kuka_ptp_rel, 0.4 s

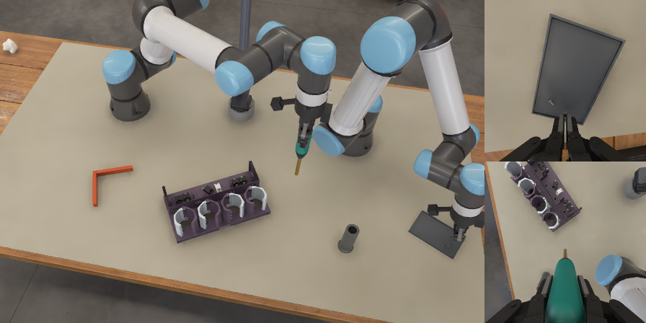R joints 55 32 49 82 89 -30, 360 243 1106, -1 1 -100, -100 8 1, 36. L joints -58 11 133 155 94 21, 404 744 809, 5 20 -98, -98 20 -1, 2. Camera 1122 219 2011, -58 -11 -81, -19 98 0

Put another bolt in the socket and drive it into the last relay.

R: GRIP(26.3)
L: PTP_REL {A1 -0.33, A2 -8.57, A3 -2.11, A4 -23.78, A5 -7.92, A6 1.57}
L: GRIP(0.0)
